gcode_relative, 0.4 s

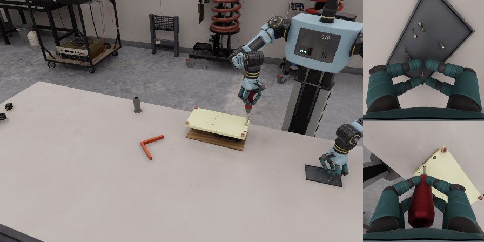R 506 -130 233, -2 4 -100, 91 -42 -4, 7, tips 19 -12 128, 19 11 127, -19 11 128, -19 -11 128. L 478 302 14, 2 -1 -100, -52 -85 0, 4, tips 19 10 109, 19 -10 109, -19 -10 109, -19 10 109. Base. Camera 1567 343 929, -62 -52 -59, -65 76 0

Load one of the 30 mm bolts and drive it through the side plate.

T1 G91 G1 X-1.0 Y0.5 Z-3.9 A0.0 B0.0 C0.0 S0.0
T1 M100 (index) 0.0 -0.5 -1.0
T2 G91 G1 X0.0 Y0.0 Z0.0 A0.0 B0.0 C0.0 S3.8
